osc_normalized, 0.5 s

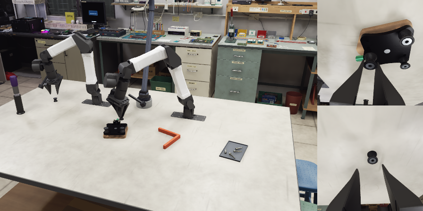R 136 -564 68, -28 -6 -96, 26 -96 -1, 44. L 328 8 89, -1 -34 -94, 99 -12 3, 23. Camera 1578 656 777, -86 -30 -41, -33 94 -1

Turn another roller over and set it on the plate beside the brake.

[-0.004, -0.009, -0.019, -0.017, 0.002, -0.002, -0.19, -0.054, 0.071, -0.162, 0.082, 0.042, -0.053, 0.49]
